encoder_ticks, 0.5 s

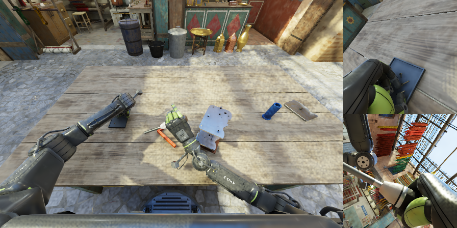R joints 9 28 -53 116 -101 -26 84, 442 8 166, 96 25 -15, -1 55 83, 0, tips 15 43 122, 21 49 125, 4 45 121, -12 47 122, -27 89 109. L joints 50 33 -60 81 20 -94 96, 566 287 -1, 1 1 -100, -52 -85 -1, 1, tips 17 -36 106, 18 -59 108, 6 -44 74, -10 -40 66, -22 -39 60. Torso joints 377. Base. Head 0 50. Camera 99 1 582, 64 0 -77, 0 -100 0
2154,2368,1445,3373,899,1749,3006,0,15,43,122,21,49,125,4,45,121,-12,47,122,-27,89,109,2620,2421,1366,2966,2274,975,3142,1,17,-36,106,18,-59,108,6,-44,74,-10,-40,66,-22,-39,60,377,0,0,2048,2049,2616

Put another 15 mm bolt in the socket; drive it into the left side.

2153,2368,1446,3375,905,1750,3001,0,20,64,113,18,23,110,4,43,121,-12,47,122,-27,89,109,2619,2417,1365,2957,2272,981,3141,2,17,-35,106,18,-59,107,6,-43,74,-10,-40,66,-21,-39,60,377,0,0,2048,2049,2616
